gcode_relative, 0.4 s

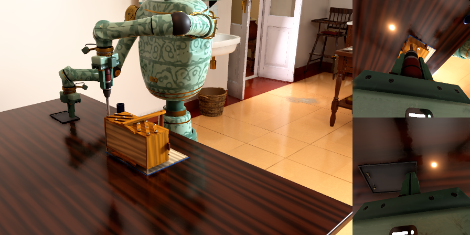R 465 -273 27, 0 2 -100, -12 99 2, 2. L 539 162 298, 0 0 -100, -97 -26 0, 35. Base. Camera 1432 1478 757, -65 -67 -36, -72 70 1

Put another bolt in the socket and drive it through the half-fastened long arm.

T1 G91 G1 X-3.6 Y49.9 Z18.8 A11.3 B4.6 C-13.5 S0.0
T2 G91 G1 X0.2 Y-0.2 Z-0.7 A0.0 B0.0 C0.0 S25.4
